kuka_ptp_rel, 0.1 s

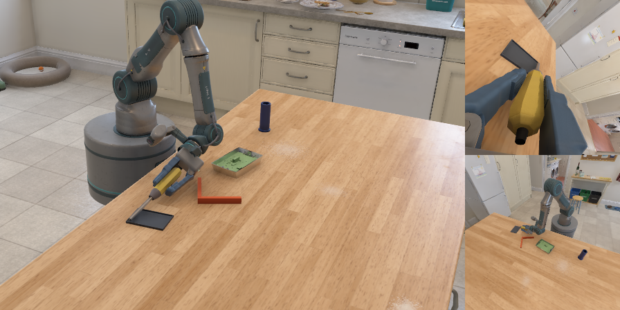R joints 22 37 128 -96 69 -50, 368 -383 62, -18 -93 -32, -84 -2 54, 30. Torso joints 30. Base. Camera 1198 -1686 914, -37 82 -44, 90 43 3

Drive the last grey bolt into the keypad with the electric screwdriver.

PTP_REL {A1 -0.14, A2 -0.14, A3 -0.01, A4 0.19, A5 0.03, A6 -0.16}
GRIP(20.5)
